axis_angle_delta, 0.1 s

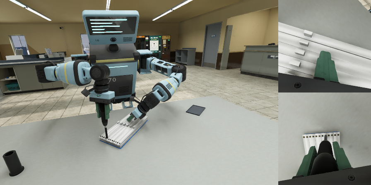R 562 -116 163, 8 -6 -100, -59 -81 1, 34. L 423 28 41, -44 -57 -69, -78 63 -2, 0. Base. Camera 1173 -84 474, -92 23 -32, 25 97 -4

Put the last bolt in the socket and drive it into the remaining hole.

right position: 0.0 -0.1 -0.5; rotation: -0.84 0.53 0.14 0.3; gripper: 0.0
left position: 0.0 0.0 -0.2; rotation: 0.93 -0.25 -0.27 0.2
